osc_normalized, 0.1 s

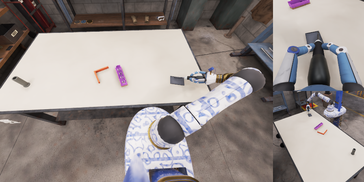R 446 -304 68, 42 78 -47, 66 -61 -44, 23, tips 0 -20 146, 16 9 146, -17 9 147. Base. Camera 5 147 699, 48 -2 -88, -5 -100 0

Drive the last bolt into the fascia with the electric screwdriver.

[0.000, 0.000, 0.000, 0.000, 0.000, 0.000, 0.89, 0.000, 0.000, 0.000, 0.000, 0.000, 0.000, 0.000, 0.000, 0.000, 0.000, 0.000, 0.000]
